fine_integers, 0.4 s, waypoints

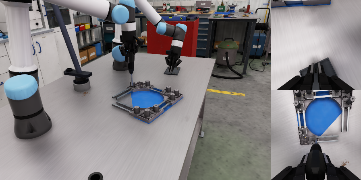R 308 71 962, 0 1 -100, -34 -94 -1, 34. L 452 402 803, -12 -37 -92, -95 33 -1, 8. Camera 791 -895 1283, -39 81 -43, 91 41 -4
30773,7137,96220,-30865,5438,62,3385,45208,40226,80332,16247,-22821,3407,815

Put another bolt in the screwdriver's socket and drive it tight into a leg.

30697,7252,96214,-30863,5443,58,2461,45216,40197,80350,16269,-22813,3402,908
